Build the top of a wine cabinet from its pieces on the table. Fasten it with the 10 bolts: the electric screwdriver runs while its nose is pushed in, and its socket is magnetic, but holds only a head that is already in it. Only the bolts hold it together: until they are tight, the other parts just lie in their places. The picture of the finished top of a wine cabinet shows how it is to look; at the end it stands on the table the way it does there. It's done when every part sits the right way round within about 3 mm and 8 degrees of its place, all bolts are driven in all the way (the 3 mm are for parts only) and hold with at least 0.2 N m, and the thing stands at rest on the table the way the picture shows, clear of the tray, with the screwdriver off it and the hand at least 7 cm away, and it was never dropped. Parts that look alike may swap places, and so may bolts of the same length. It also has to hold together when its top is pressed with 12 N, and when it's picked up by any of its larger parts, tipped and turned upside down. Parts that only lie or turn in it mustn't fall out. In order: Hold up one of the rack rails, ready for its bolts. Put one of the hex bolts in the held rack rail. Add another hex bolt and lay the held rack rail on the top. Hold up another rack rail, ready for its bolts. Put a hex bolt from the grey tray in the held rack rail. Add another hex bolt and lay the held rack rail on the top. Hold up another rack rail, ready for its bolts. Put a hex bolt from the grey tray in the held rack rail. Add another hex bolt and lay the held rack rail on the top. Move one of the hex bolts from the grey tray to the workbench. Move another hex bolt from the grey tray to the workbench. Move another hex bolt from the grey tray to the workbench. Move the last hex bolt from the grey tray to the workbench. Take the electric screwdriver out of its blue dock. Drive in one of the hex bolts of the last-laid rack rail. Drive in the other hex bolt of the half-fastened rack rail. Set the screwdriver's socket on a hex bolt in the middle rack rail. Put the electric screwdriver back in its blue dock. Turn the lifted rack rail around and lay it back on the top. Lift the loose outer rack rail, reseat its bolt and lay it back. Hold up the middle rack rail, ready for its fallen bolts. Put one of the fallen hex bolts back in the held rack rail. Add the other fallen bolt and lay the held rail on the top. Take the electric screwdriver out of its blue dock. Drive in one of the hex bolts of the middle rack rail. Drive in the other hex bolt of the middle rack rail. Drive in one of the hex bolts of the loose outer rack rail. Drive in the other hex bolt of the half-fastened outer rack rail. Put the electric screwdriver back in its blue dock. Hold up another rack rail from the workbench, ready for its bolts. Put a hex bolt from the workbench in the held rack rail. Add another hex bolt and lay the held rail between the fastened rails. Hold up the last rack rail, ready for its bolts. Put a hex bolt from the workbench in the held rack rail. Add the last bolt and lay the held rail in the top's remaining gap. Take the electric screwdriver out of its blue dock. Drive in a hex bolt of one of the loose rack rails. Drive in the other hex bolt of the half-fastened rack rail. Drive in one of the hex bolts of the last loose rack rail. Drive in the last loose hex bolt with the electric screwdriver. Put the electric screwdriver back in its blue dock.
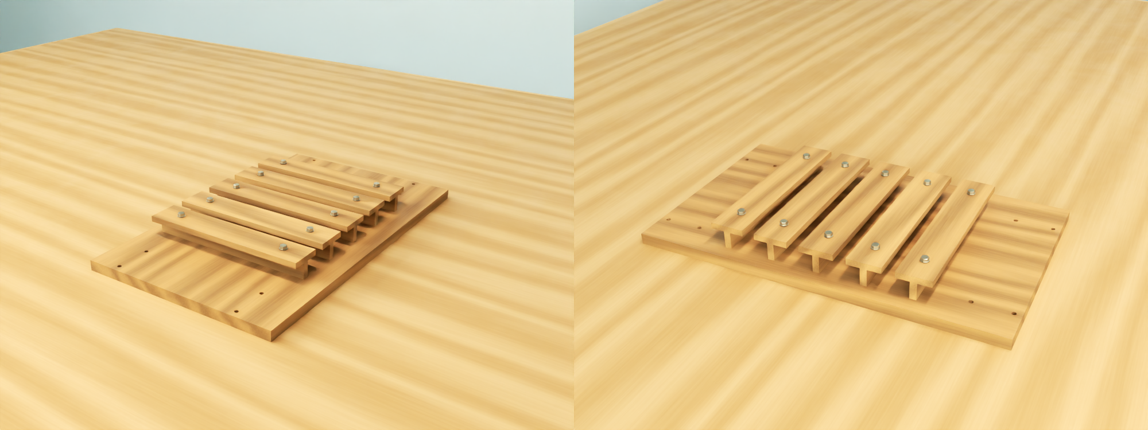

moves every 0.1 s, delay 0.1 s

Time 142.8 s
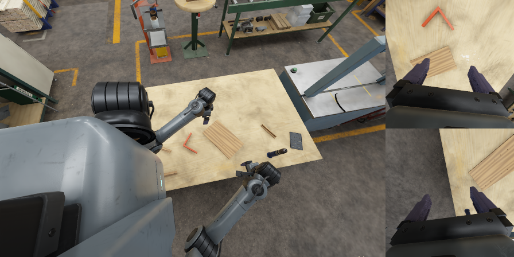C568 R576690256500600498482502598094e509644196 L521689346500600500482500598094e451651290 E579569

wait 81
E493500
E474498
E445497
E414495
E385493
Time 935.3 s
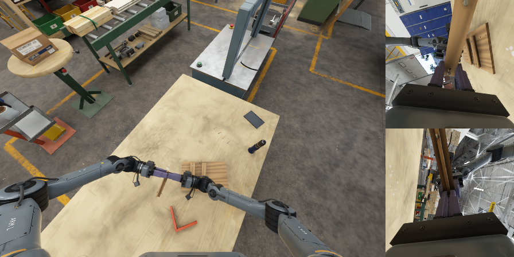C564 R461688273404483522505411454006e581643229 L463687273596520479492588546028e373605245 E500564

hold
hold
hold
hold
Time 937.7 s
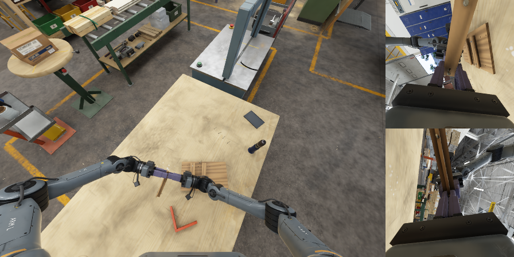C564 R461688273404483522505411454006e581643229 L463687273596520479492588546028e373605245 E500564

hold
hold
hold
hold
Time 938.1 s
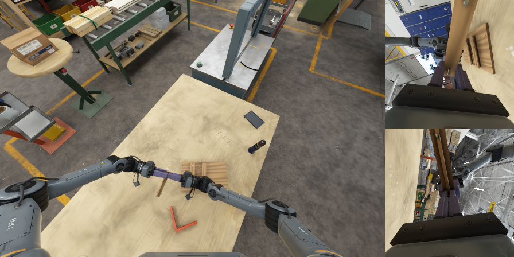C564 R461688273404483522505411454006e581643229 L463687273596520479492588546028e373605245 E500564

hold
hold
hold
hold
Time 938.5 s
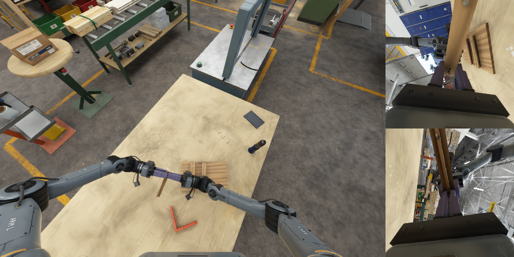C564 R461688273404483522505411454006e581643229 L463687273596520479492588546028e373605245 E500564

hold
hold
hold
hold
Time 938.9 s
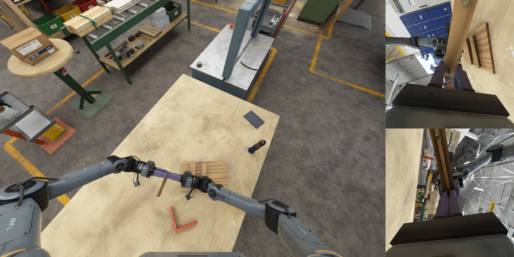C564 R461688273404483522505411454006e581643229 L463687273596520479492588546028e373605245 E500564

hold
hold
hold
hold
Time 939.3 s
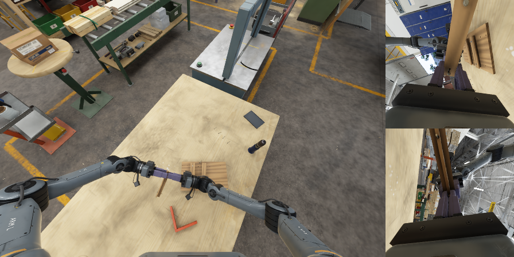C564 R461688273404483522505411454006e581643229 L463687273596520479492588546028e373605245 E500564

hold
hold
hold
hold
